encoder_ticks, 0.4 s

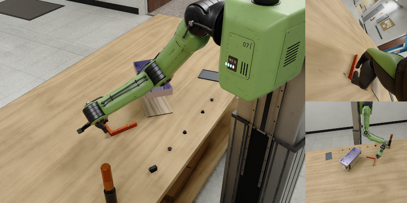R joints -3 37 75 -98 89, 267 -535 53, -37 4 -93, -22 -97 5, 3, tips 18 34 106, 18 60 108, 6 43 74, -10 40 66. Torso joints 816. Base. Camera 743 429 937, -50 -64 -58, -78 63 -4
2014,2473,2906,931,3061,3,18,34,106,18,60,108,6,43,74,-10,40,66,816,0,0,2048

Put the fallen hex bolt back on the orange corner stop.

1913,2486,2998,1001,3118,3,18,34,107,18,60,108,6,43,74,-10,40,66,816,0,0,2048
